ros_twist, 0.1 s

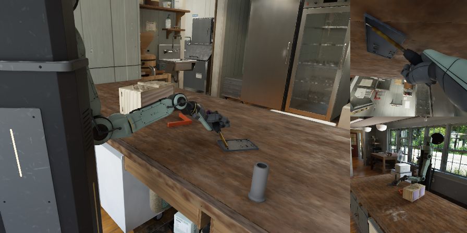R 362 -593 88, 11 -98 16, 36 -11 -92, 0, tips 44 76 123, 27 49 78, 7 48 78, -13 45 71. Base. Camera -622 -312 425, 95 -3 -32, -3 -100 2

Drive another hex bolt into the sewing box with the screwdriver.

twist: {linear: {x: 0.000, y: 0.000, z: 0.000}, angular: {x: 0.00, y: 0.00, z: 0.00}}
gripper: {position: 0.000}
thumb: {thumb_x: 0.000, thumb_y: 0.000, thumb_z: 0.000}
index: {index_x: 0.000, index_y: 0.000, index_z: 0.000}
middle: {middle_x: 0.000, middle_y: 0.000, middle_z: 0.000}
ring: {ring_x: 0.000, ring_y: 0.000, ring_z: 0.000}
cmd_vel: {linear: {x: 0.000, y: 0.000}, angular: {z: 0.00}}
